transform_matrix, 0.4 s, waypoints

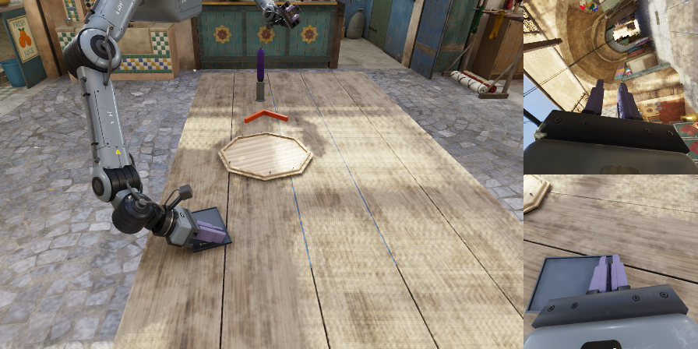R 336 -658 22, 72 41 -56, 56 -82 12, 10. L 426 166 411, 20 -96 21, 61 -5 -79, 27. Base. Camera 537 -1257 595, -13 83 -54, 99 16 1
right matrix: 0.403 0.563 0.722 0.336 0.401 -0.818 0.413 -0.658 0.823 0.123 -0.555 0.022; gripper: 0.010
left matrix: -0.764 0.614 0.198 0.426 -0.284 -0.045 -0.958 0.166 -0.579 -0.788 0.209 0.411; gripper: 0.027
base: 0.000 0.000 0.000

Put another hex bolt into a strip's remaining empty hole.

right matrix: 0.402 0.562 0.723 0.335 0.402 -0.818 0.412 -0.658 0.822 0.125 -0.555 0.022; gripper: 0.000
left matrix: -0.764 0.614 0.197 0.426 -0.284 -0.045 -0.958 0.166 -0.580 -0.788 0.209 0.411
